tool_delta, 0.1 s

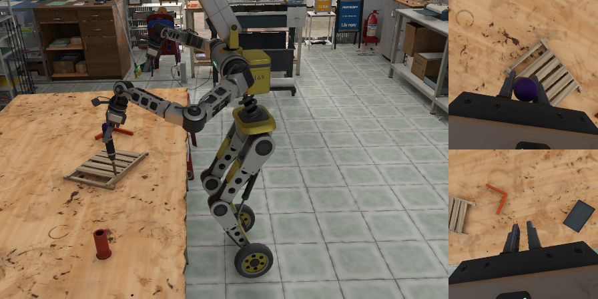R -409 616 2034, -42 91 -5, -12 0 99, 16. L -476 707 1441, -43 89 -15, -28 2 96, 32. Base. Camera 1664, -1 47 88, 100 2 0

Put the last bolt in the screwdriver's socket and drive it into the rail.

R500500500 L498500504500500500469 B500500500
